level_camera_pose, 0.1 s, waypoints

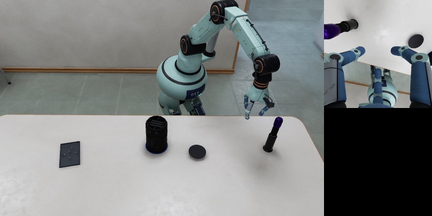R 414 859 945, 0 100 0, -98 -1 18, 62, tips 0 -39 147, 34 20 146, -34 20 146. Base. Camera 1109, 1 66 75, 100 -1 0
R604715486500600500402499518062t500500500i500500500m500500500 B500500500

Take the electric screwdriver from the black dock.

R620714486500600500401500513000t500527491i468482487m532482487 B500499500
